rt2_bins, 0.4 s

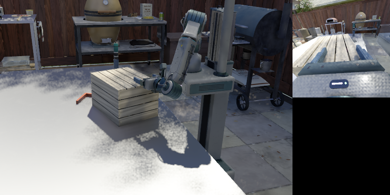R 424 260 215, 22 -97 -5, -98 -22 -1, 97. Base. Camera 855 1555 662, -30 -88 -37, -95 31 2

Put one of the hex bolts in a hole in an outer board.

0 130 108 135 186 129 75 0 128 128 128
